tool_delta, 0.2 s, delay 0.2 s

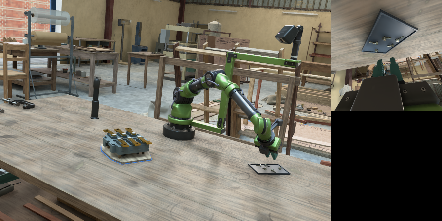R 495 461 1323, 46 69 56, -77 0 64, 20. Camera 532, 2 23 97, 99 -10 0

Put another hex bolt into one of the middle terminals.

R493464536499490499500
